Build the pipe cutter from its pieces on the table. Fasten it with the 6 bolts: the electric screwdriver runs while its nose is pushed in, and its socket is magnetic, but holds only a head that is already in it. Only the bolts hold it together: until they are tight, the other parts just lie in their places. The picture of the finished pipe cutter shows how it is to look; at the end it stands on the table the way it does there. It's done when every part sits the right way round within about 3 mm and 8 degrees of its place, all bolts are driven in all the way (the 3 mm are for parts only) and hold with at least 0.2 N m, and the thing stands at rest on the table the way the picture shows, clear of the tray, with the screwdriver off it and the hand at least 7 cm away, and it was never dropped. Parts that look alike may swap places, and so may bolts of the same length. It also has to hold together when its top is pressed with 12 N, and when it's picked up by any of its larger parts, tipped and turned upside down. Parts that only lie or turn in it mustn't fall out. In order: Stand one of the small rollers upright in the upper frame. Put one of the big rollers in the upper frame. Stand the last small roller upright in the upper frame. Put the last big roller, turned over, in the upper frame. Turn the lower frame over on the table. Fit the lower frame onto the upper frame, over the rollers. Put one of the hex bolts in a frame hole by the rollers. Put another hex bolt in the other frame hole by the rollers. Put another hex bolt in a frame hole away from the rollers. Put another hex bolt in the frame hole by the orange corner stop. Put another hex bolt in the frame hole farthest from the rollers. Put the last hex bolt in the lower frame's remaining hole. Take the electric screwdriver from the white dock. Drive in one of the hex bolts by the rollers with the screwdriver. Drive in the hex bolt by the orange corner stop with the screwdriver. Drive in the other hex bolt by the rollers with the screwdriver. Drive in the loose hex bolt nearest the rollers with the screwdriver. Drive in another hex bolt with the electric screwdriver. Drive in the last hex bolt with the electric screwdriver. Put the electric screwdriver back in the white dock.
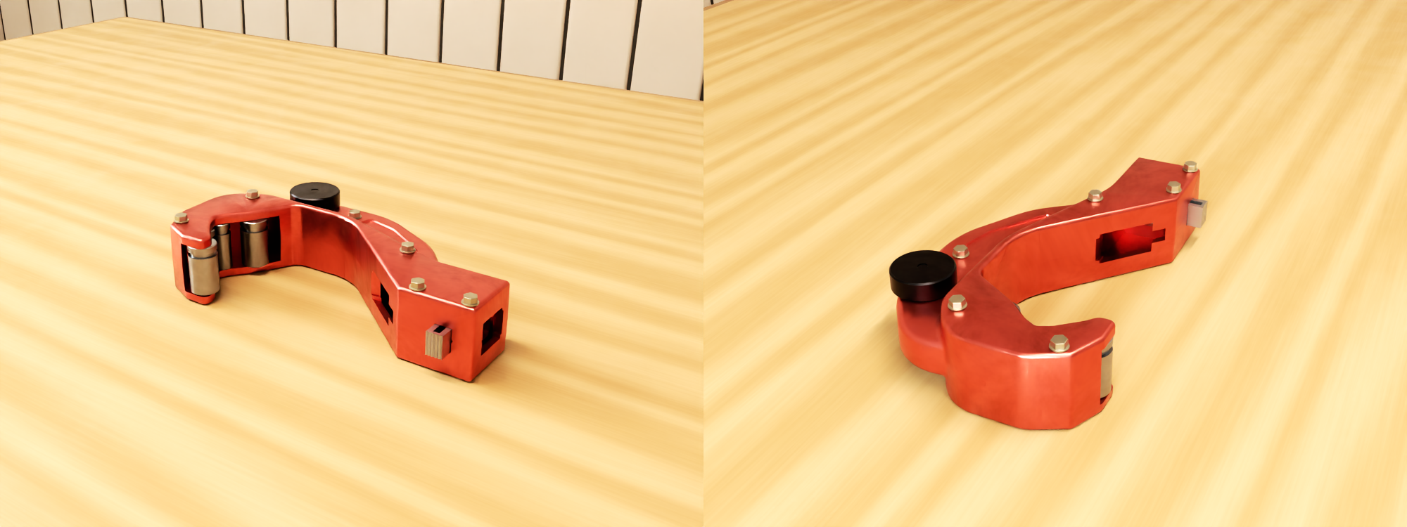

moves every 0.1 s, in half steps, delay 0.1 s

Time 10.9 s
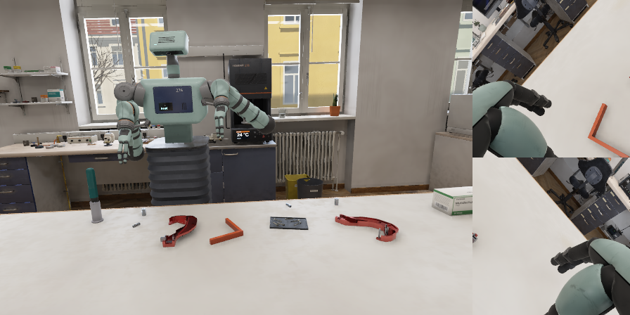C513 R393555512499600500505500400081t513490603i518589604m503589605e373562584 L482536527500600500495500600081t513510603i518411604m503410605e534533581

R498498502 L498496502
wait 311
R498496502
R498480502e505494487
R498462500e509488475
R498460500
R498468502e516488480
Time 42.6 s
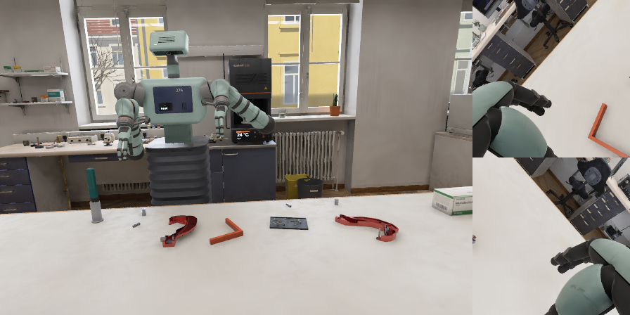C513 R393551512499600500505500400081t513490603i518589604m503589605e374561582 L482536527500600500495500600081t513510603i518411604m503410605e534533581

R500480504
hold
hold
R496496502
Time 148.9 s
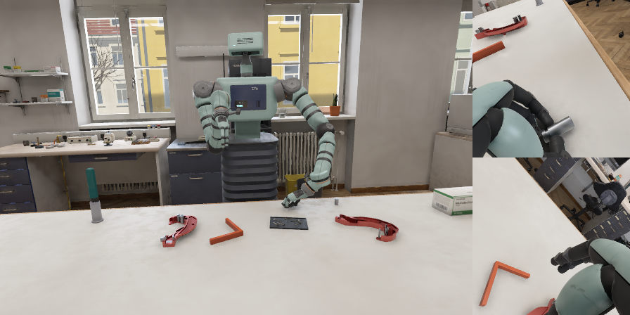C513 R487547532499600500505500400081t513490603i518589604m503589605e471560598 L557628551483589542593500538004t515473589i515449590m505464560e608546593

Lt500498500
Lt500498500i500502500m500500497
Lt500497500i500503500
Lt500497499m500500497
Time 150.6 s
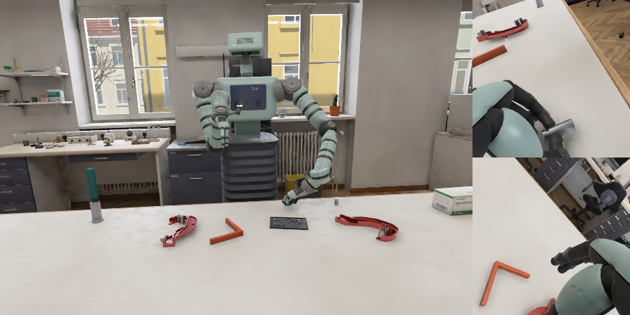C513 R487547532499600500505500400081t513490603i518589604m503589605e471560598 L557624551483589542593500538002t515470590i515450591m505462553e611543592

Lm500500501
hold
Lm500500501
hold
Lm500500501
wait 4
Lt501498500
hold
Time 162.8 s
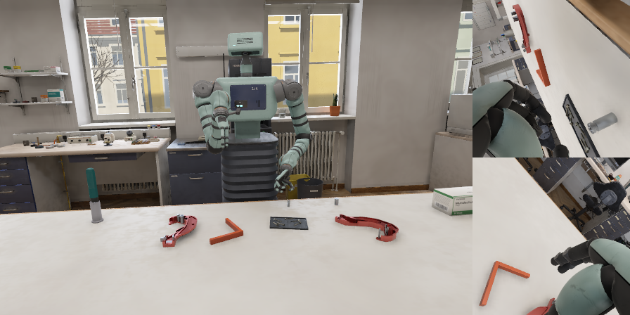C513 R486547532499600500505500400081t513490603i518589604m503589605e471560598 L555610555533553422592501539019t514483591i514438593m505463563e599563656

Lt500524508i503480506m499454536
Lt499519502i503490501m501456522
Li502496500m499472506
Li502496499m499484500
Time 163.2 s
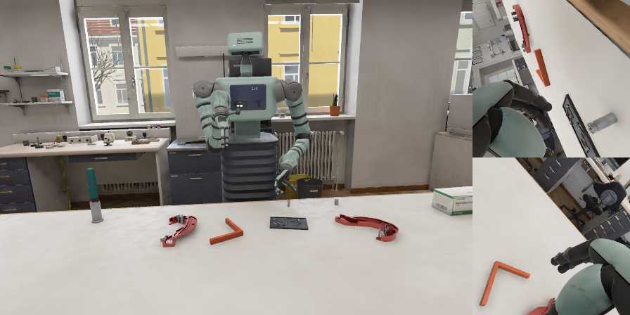C513 R486547532499600500505500400081t513490603i518589604m503589605e471560598 L555610555533553422592501539074t514506604i516415605m504426605e599563656

hold
Li500499500
Li500499500
hold
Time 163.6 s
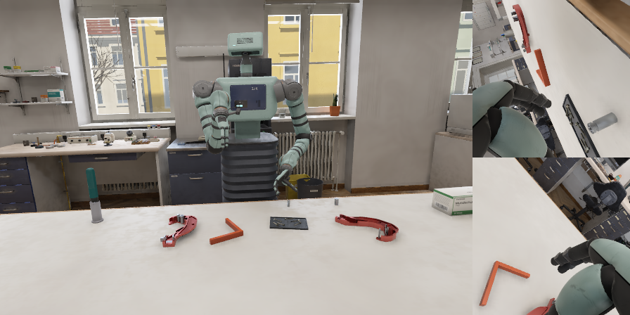C513 R486547532499600500505500400081t513490603i518589604m503589605e471560598 L555610555533553422592501539081t513510603i518411604m503411605e599563656

hold
hold
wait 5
L500490500t500490501i500505501m500506500e511498495
L502476500t500484501i500511501m500511500
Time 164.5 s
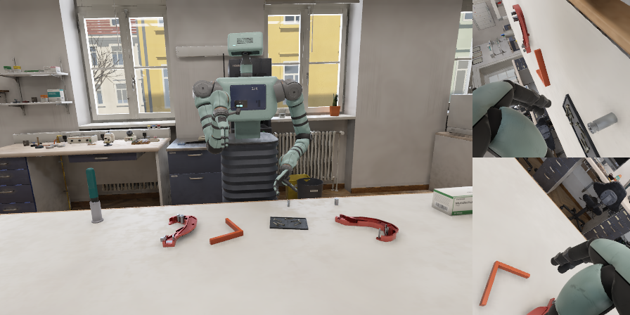C513 R486547532499600500505500400081t513490603i518589604m503589605e471560598 L555609555533553422592501539081t513510603i518411604m503410605e599563656

L504472500506494503500t500484501i500512501m500512500
L506482499517486510500t500487500i500509499m500512500
L506492497522482514500t500487500i500509499m500512500
L506498495524480513500t500487500i500511500m500512500
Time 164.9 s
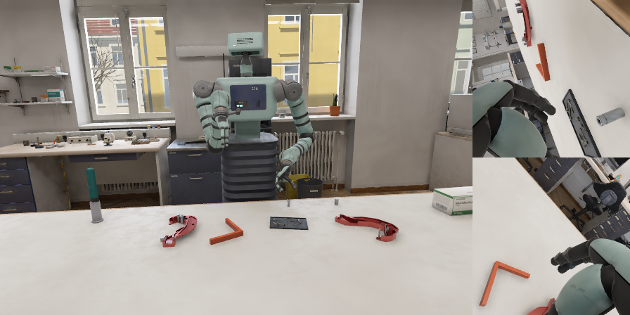C513 R487547532499600500505500400081t513490603i518589604m503589605e471560598 L557606554535561429589502545056t513492604i518425605m503424605e603562654

L507498495526480513500t500488500i500513500m500512500
L507496495526482513500t500496500i500512500m500512500
L507498495524482515500t500497500i500505500m500505500
L507498495522480518500t500498500i500505500m500505500
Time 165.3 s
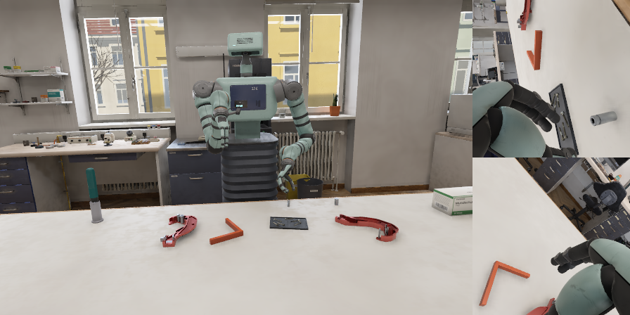C513 R486547532499600500505500400081t513490603i518589604m503589605e471560598 L559606554537576447582501558030t513481605i518439605m503439605e602563650

L508498497520480518500t500493498i500504499m500502499
L510498497520482518500t501483495i500512497m500506498
L509498495520482520500t502476491i500516495m500508497
L511498495522480520500t502483495i500511497
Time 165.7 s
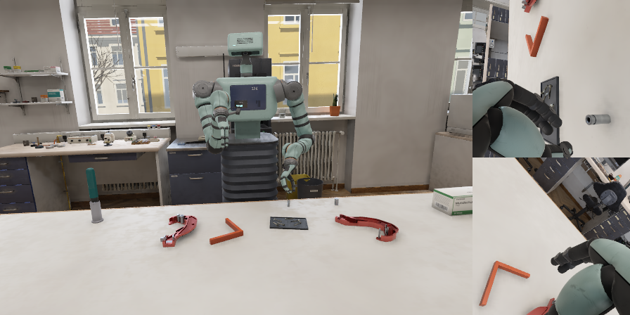C513 R486547532499600500505500400081t513490603i518589604m503589605e471560598 L560607553532588465572501569013t513471602i518447604m503444604e600564647

L511498495520480520500t499512504i500493503m500497502
L511498495518482520500
L511500495517482522500
L512504497515480522500i500496500
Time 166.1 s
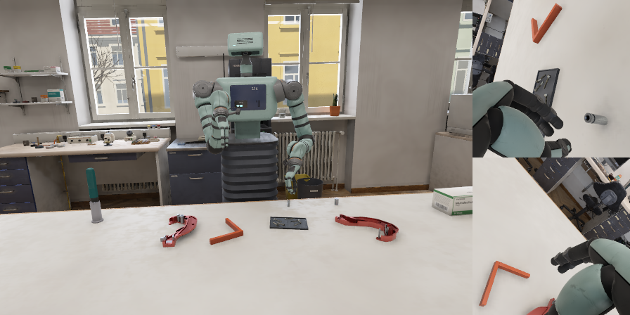C513 R486547531499600500505500400081t513490603i518589604m503589605e471560598 L563608552520596483561501579018t513474604i518445605m503443605e599565643

L512504497515480522500
L510502497514482520500
L510500497512486517500t500501500
L506500499510490513500
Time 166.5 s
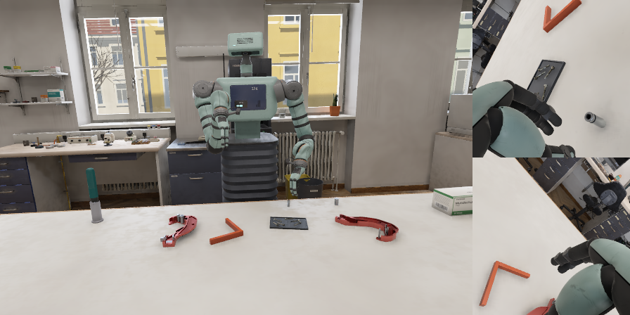C513 R486547532499600500505500400081t513490603i518589604m503589605e471560598 L565609552506600496549500587024t513478605i518442605m503442605e599565641

L502500500505494507500
hold
hold
L500496502500500500500
hold
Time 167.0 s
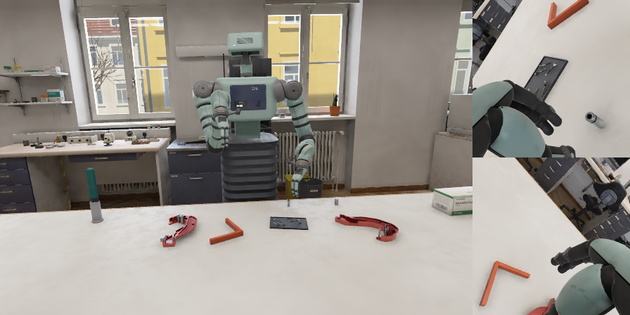C513 R486547531499600500505500400081t513490603i518589604m503589605e471560598 L565610551501600500546500589024t513479605i518442605m503442605e599565640

hold
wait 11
L494498503
L476506503
L458518505
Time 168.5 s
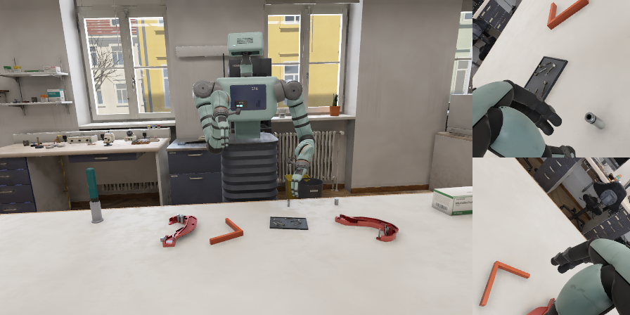C513 R487547531499600500505500400081t513490603i518589604m503589605e471560598 L565610551501600500546500589024t513479605i518442605m503442605e599565640

L458528505
L468532504
L482526502
L494516503
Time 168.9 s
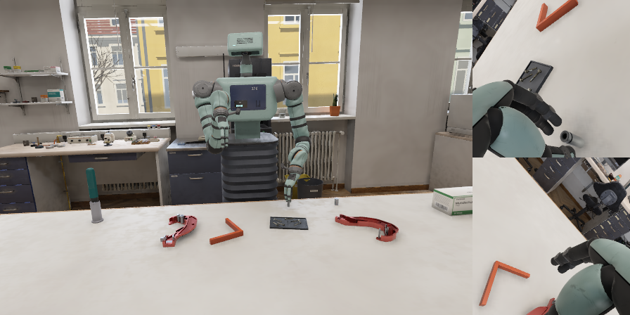C513 R486547531499600500505500400081t513490603i518589604m503589605e471560598 L557617552501600500546500589024t513479605i518442605m503442605e593567640

hold
hold
hold
hold
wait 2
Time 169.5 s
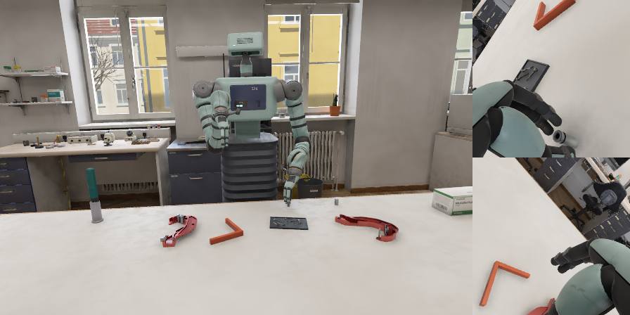C513 R486547531499600500505500400081t513490603i518589604m503589605e471560598 L557619552501600500546500589024t513479605i518442605m503442605e593567640

L500498502
hold
L500498502
L500498502500498502500
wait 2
Lt500497500i500501500m500503500
Lt500495500i500504500m500505500
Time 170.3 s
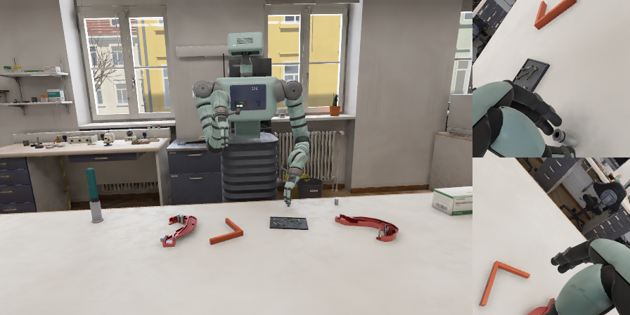C513 R486547531499600500505500400081t513490603i518589604m503589605e471560598 L557619552500600500545500589024t513479605i518442605m503442605e593567640

Lt500495500m500506500
Lt500495500i500504500m500506500
Lt500496500i500504500m500506500
Lt500496500i500504500m500506500
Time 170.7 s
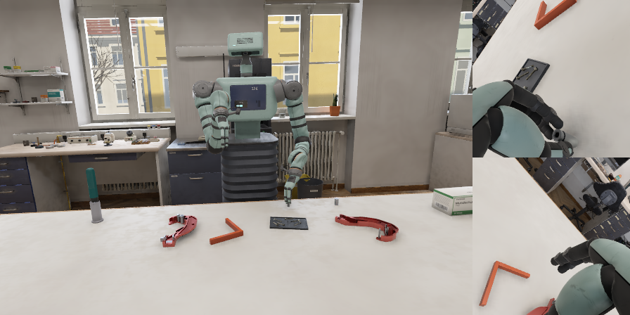C513 R486547531499600500505500400081t513490603i518589604m503589605e471560598 L557619552500600500545500589013t513473605i518446605m503449606e593567640

Lt500495500i500504500m500506500
Lt500495500i500504500m500506500
Lt500499500i500501500m500503500
Lt500496498i500502499m500501499
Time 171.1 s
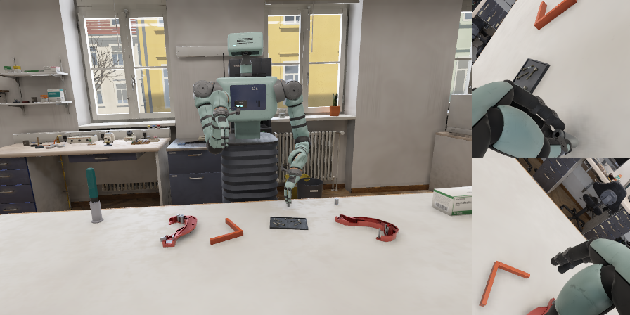C513 R486547532499600500505500400081t513490603i518589604m503589605e471560598 L557619552500600500545500589006t513470605i518450606m503455606e593567640

Lt500494497i500503498
Lt500492498i500505499m500502499
hold
Lt501494499
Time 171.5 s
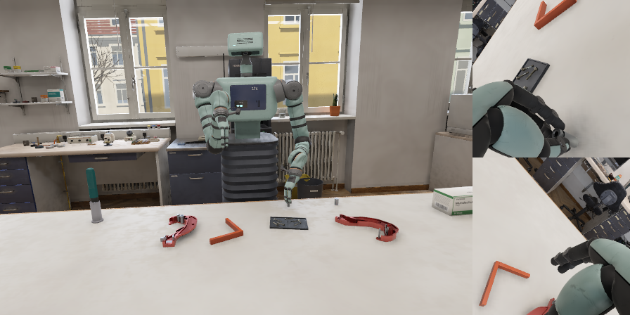C513 R486547531499600500505500400081t513490603i518589604m503589605e471560598 L557619552500600500545500589004t513469604i518450605m503455606e593567640

hold
Li499505498
L498498500
hold
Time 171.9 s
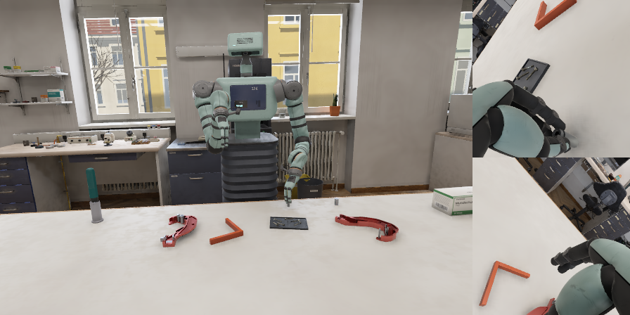C513 R486547532499600500505500400081t513490603i518589604m503589605e471560598 L557619552500600500545500589003t513469605i518450606m503456606e593567640

hold
hold
hold
hold
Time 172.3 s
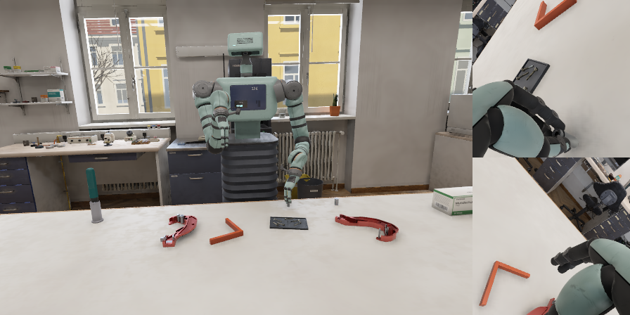C513 R486547532499600500505500400081t513490603i518589604m503589605e471560598 L557619552500600500545500589003t513469605i518450605m503456606e592567640

hold
hold
hold
hold
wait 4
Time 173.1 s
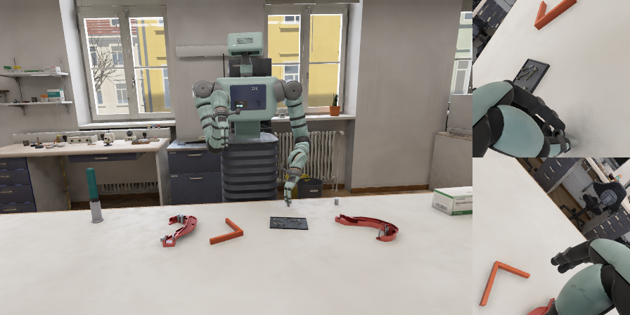C513 R486547532499600500505500400081t513490603i518589604m503589605e471560598 L557619552500600500545500589003t513469605i518450605m503456606e592567640

hold
L500492502
L500476502
L498460500
L498446498
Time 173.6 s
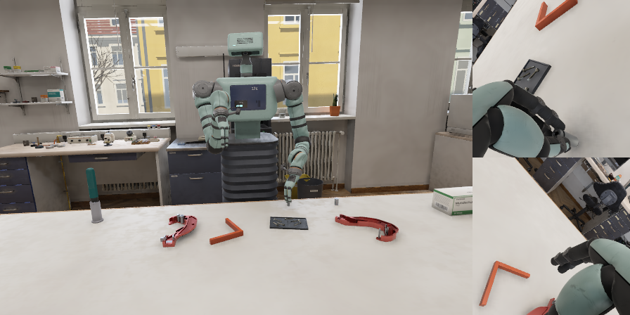C513 R486547531499600500505500400081t513490603i518589604m503589605e471560598 L557617552500600500545500589003t513469605i518450605m503456606e593567640

L498440498
L498442500
L498448500
L500462502
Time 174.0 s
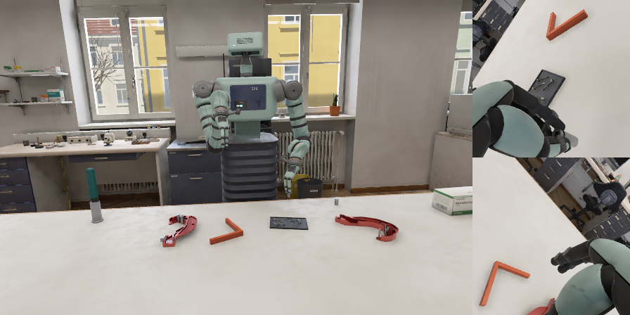C513 R486547531499600500505500400081t513490603i518589604m503589605e471560598 L557606552500600500545500589003t513469605i518450605m503456606e593567640

L500476502
hold
L498494502
hold
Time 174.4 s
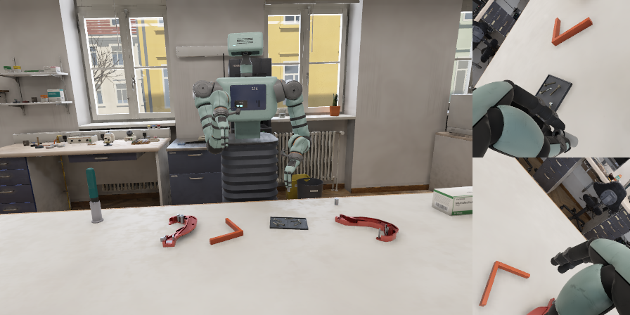C513 R486547531499600500505500400081t513490603i518589604m503589605e471560598 L557600552500600500545500589003t513469605i518450605m503456606e593567639

Lt500494498
hold
hold
hold
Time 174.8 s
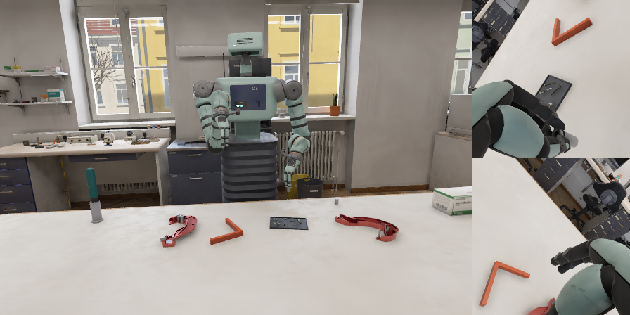C513 R486547531499600500505500400081t513490603i518589604m503589605e471560598 L557600552500600500545500589003t513468604i518450605m503456606e593567639

B500499500
B500493500
B500485500
B500477500
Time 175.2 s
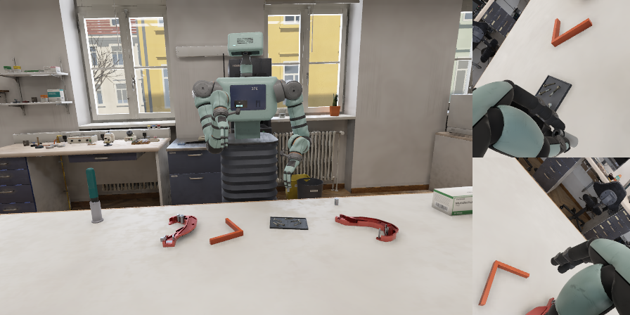C513 R486546531499600500505500400081t513490603i518589604m503589605e470560598 L556600552499600500545500589003t513468604i518450605m503456606e592567639

B500469500
B500461500
B500455500
B500449500
